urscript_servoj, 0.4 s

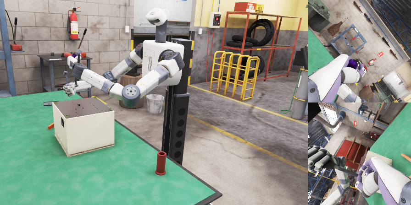R joints 40 26 -36 63 143 -71 9, 580 -77 232, -53 79 30, 82 57 -8, 0, tips 18 39 106, 19 52 109, 7 43 68, -10 41 61, -21 40 55. L joints 59 13 -49 78 133 -47 19, 543 -131 399, -64 -76 9, -77 63 -11, 0, tips 36 -63 103, 20 -37 69, 5 -36 69, -9 -32 65, -22 -30 62. Torso joints 679. Base. Camera 834 1456 655, -44 -84 -32, -89 45 5
servoj([0.6939, 0.4515, -0.6223, 1.1027, 2.4890, -1.2344, 0.1558]) # right
rq_move(255) # right
set_thumb([0.018, 0.039, 0.106]) # right
set_index([0.019, 0.052, 0.109]) # right
set_middle([0.007, 0.043, 0.068]) # right
set_ring([-0.010, 0.041, 0.061]) # right
set_little([-0.021, 0.040, 0.055]) # right
servoj([1.0302, 0.2317, -0.8637, 1.3528, 2.3129, -0.8258, 0.3231]) # left
rq_move(255) # left
set_thumb([0.036, -0.063, 0.103]) # left
set_index([0.020, -0.037, 0.069]) # left
set_middle([0.005, -0.036, 0.069]) # left
set_ring([-0.009, -0.032, 0.065]) # left
set_little([-0.022, -0.030, 0.062]) # left
set_torso([0.679])
set_base([0.000, 0.000, 0.0000])

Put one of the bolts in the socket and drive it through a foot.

servoj([0.6373, 0.4762, -0.5927, 1.1926, 2.4755, -1.1292, 0.1606]) # right
set_thumb([0.019, 0.041, 0.104]) # right
set_index([0.020, 0.050, 0.107]) # right
set_middle([0.006, 0.043, 0.069]) # right
servoj([1.0297, 0.2310, -0.8623, 1.3496, 2.3138, -0.8288, 0.3199]) # left
set_thumb([0.034, -0.065, 0.102]) # left
set_index([0.021, -0.046, 0.060]) # left
set_middle([0.005, -0.045, 0.057]) # left
set_ring([-0.010, -0.043, 0.052]) # left
set_little([-0.022, -0.041, 0.046]) # left
